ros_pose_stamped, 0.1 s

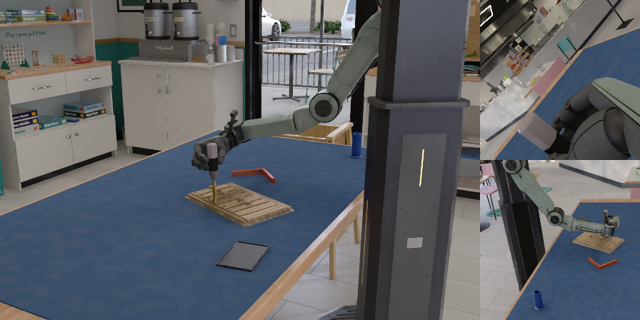R 77 572 157, -98 -10 -19, -8 99 -10, 23, tips 18 36 148, 32 77 150, 8 80 151, -14 52 67. Base. Camera -1552 682 637, 95 -12 -28, -12 -99 -1
pose: {position: {x: 0.0770, y: 0.5717, z: 0.1575}, orientation: {x: 0.001, y: -0.771, z: 0.065, w: 0.634}}
gripper: {position: 0.0230}
thumb: {thumb_x: 0.0175, thumb_y: 0.0363, thumb_z: 0.1478}
index: {index_x: 0.0316, index_y: 0.0772, index_z: 0.1500}
middle: {middle_x: 0.0081, middle_y: 0.0795, middle_z: 0.1507}
ring: {ring_x: -0.0142, ring_y: 0.0515, ring_z: 0.0670}
base: {forward: 0.0000, left: 0.0000, turn_left: 0.000}

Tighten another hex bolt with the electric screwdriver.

pose: {position: {x: 0.0769, y: 0.5717, z: 0.1522}, orientation: {x: -0.003, y: -0.772, z: 0.067, w: 0.632}}
gripper: {position: 0.0075}
thumb: {thumb_x: 0.0229, thumb_y: 0.0751, thumb_z: 0.1312}
index: {index_x: 0.0279, index_y: 0.0560, index_z: 0.1427}
middle: {middle_x: 0.0071, middle_y: 0.0586, middle_z: 0.1397}
ring: {ring_x: -0.0143, ring_y: 0.0516, ring_z: 0.0670}
base: {forward: -0.0003, left: 0.0000, turn_left: 0.000}
